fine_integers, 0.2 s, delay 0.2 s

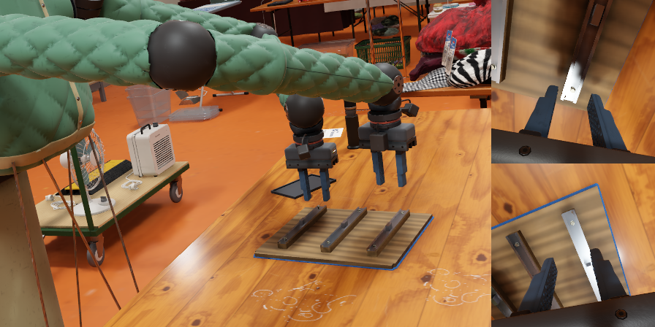R 837 185 109, 0 0 -100, 96 -27 0, 40. L 649 234 56, 0 1 -100, -100 6 0, 36. Camera 1191 -1274 635, -41 87 -29, 91 38 -15
83693,18521,10924,25004,19016,-68,4000,64852,23405,5622,-21446,22870,36,3600

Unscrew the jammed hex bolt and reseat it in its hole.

85064,20336,7163,23525,20844,41,4000,64945,23358,5545,-20868,23403,14,3600
